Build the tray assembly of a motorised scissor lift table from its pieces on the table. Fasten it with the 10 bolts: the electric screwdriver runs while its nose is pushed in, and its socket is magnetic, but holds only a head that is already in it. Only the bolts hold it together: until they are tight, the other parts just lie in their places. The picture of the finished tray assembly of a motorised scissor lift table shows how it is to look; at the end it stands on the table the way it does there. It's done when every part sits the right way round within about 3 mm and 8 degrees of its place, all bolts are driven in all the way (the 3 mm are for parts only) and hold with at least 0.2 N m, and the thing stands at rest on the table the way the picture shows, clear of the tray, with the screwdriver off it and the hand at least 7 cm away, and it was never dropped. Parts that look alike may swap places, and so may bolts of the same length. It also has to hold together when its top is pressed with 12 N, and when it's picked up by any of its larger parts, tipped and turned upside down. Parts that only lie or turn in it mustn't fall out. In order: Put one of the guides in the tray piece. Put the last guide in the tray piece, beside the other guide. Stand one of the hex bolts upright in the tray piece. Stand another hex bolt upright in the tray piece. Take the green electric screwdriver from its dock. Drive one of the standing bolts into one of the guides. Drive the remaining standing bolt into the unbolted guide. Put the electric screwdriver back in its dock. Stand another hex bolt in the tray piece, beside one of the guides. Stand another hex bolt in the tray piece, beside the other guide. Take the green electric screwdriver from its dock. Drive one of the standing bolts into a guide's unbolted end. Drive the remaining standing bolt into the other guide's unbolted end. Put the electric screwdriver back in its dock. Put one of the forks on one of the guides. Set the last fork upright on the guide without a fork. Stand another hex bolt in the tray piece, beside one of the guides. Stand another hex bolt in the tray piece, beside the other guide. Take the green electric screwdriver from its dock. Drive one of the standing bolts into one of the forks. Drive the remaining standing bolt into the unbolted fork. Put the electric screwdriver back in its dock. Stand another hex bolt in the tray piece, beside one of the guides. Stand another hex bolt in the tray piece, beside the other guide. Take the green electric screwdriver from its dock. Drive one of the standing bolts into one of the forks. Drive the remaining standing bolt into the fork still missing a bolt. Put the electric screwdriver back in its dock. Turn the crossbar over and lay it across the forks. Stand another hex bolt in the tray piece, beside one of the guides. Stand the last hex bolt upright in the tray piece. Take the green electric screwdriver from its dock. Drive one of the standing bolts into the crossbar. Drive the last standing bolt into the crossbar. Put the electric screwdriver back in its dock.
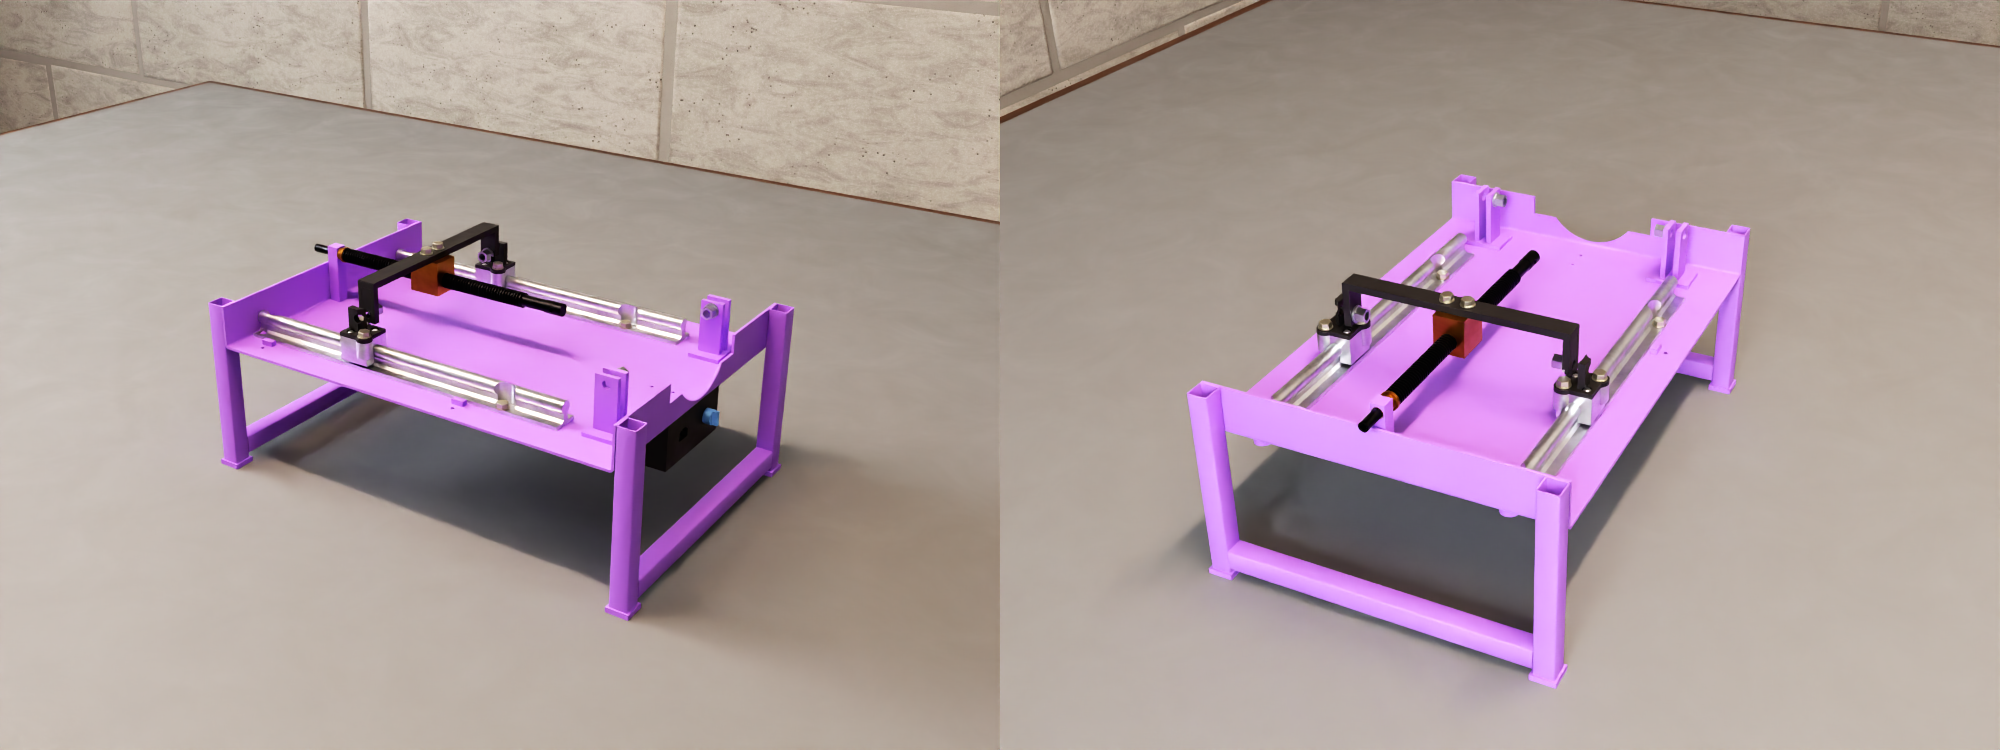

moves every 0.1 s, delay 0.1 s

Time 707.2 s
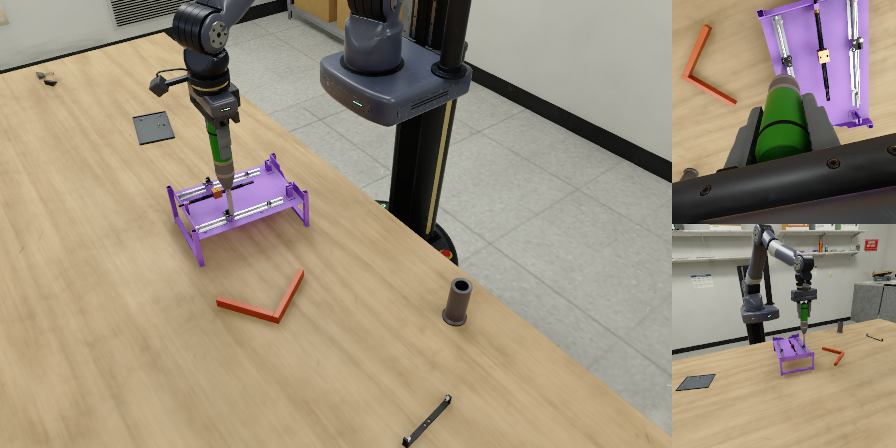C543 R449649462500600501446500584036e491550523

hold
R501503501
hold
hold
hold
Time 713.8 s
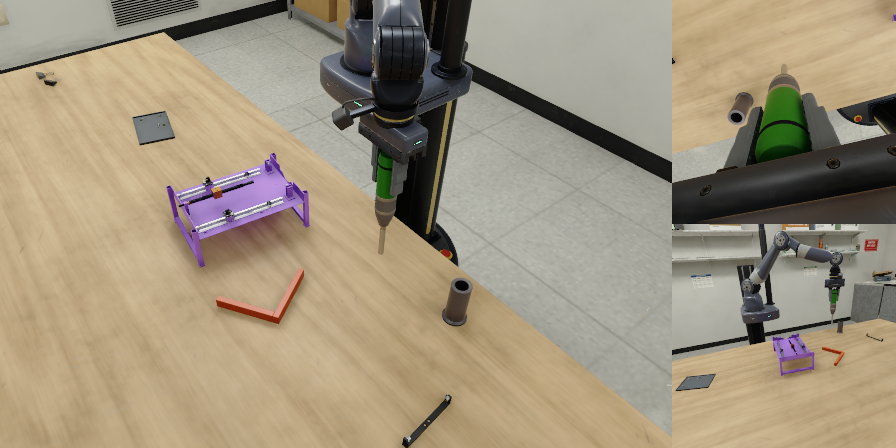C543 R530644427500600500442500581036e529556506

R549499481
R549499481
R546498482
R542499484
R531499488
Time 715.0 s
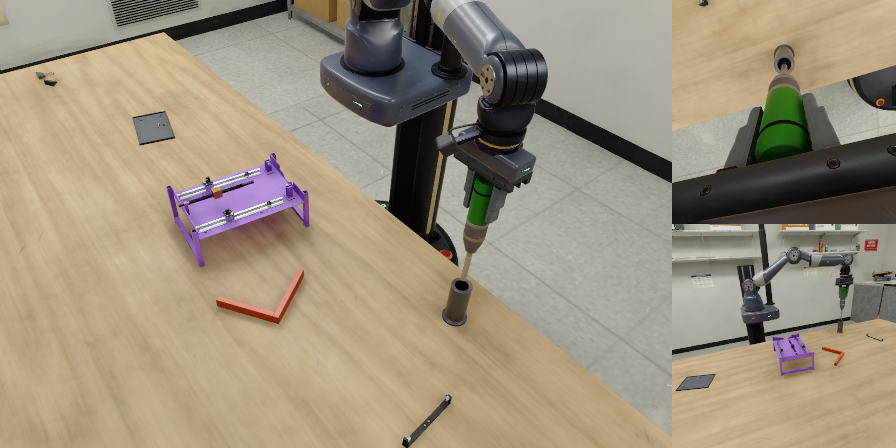C543 R560645413500600500442500581036e544574496

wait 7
R500499501
R500501501
R500506501
R500511502
R500518502
R500524502
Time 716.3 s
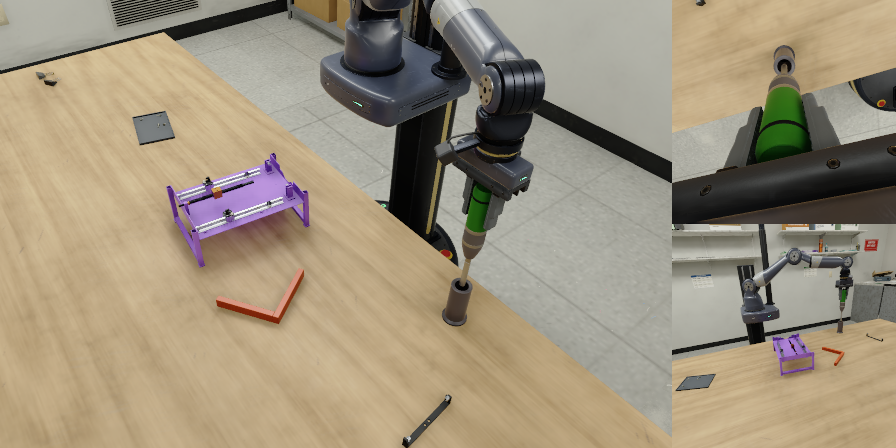C543 R560651413500600500442500581036e544575495

R500527502
R499526501
R499523501
R500518501
R501514502
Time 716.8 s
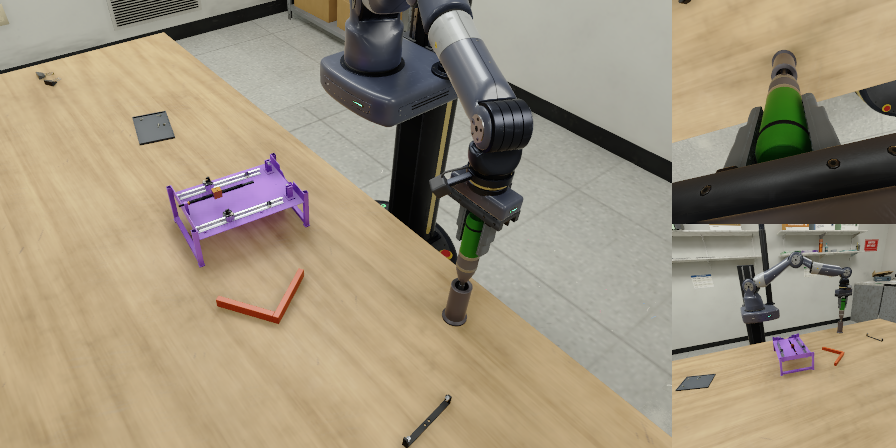C543 R560666413500600500442500581036e544581493

R500510502
R499506501
R499504501
R500502501
R500502501500500500522
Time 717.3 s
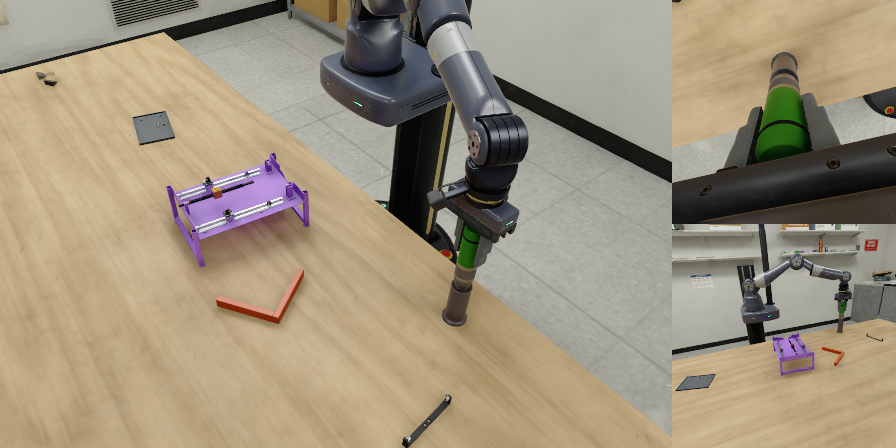C543 R560670413500600500442500581036e544583492

R499500501
hold
hold
hold
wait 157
R500496501
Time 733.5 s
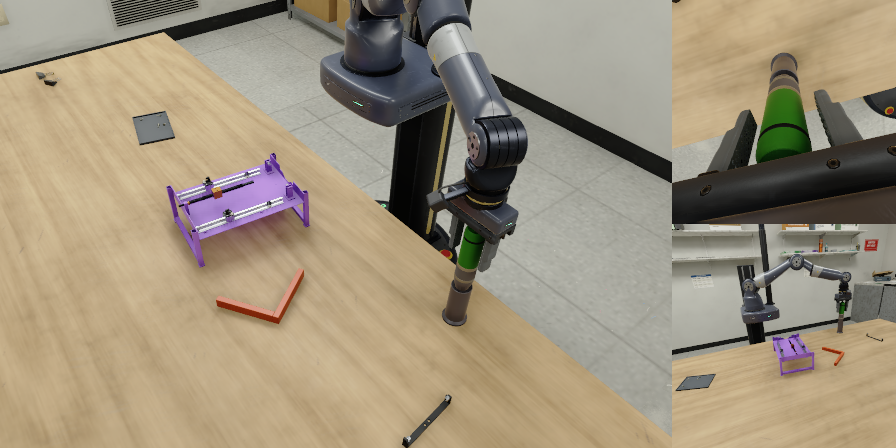C543 R560671413500600500442500581058e544583492

R500490501
R501478502
R501467503
R500460503
R498459504500500501460
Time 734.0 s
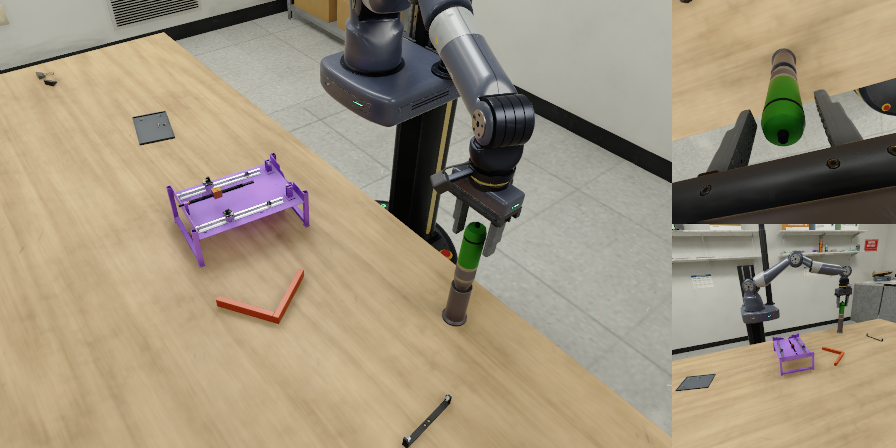C543 R560657414500600500442500581058e544577495

R493468508
R487481513500501501500
R478491521500503501500
R471495528500503501500
R466497533499503502500
